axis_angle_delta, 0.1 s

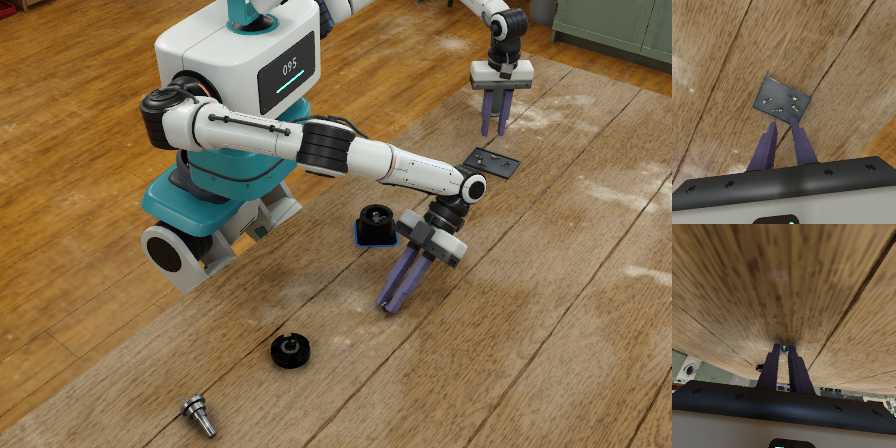R 477 -207 18, -23 -71 -67, 95 -30 0, 16. L 466 361 73, 0 1 -100, -86 -50 -1, 26. Base. Camera 850 -1059 982, -38 67 -64, 87 49 0

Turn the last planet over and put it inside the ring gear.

right position: 0.0 0.0 0.2; rotation: 0.96 -0.27 0.00 1.4; gripper: 0.9
base: 0.0 0.0 0.0
